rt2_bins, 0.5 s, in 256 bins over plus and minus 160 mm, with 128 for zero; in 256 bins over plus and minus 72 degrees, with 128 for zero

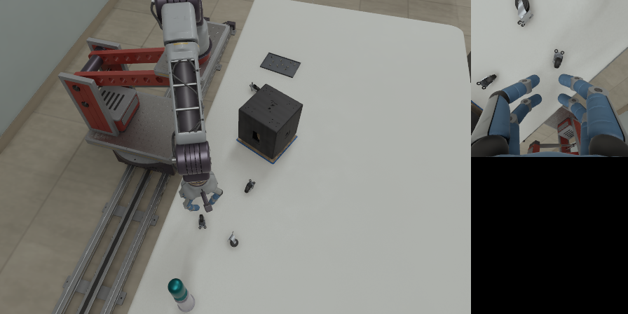R 561 -604 92, -3 7 -100, -78 -63 -2, 29, tips 18 -23 147, 18 22 146, -18 22 147, -18 -22 147. Base. Camera 780 -999 1001, -15 52 -84, 96 28 0

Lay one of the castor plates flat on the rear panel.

0 127 117 107 128 130 92 179 128 128 128 128 128 128 128 128 128 128 128 128 128 128 128
